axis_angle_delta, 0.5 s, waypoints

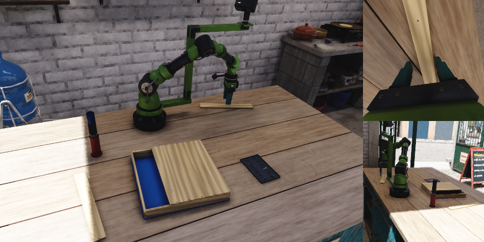R -15 463 50, 1 -1 -100, -94 34 -1, 60. Camera 1088 -319 751, -76 35 -55, 39 92 5

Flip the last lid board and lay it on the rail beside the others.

position: -0.4 0.4 -3.5; rotation: 0.60 0.67 0.44 0.6
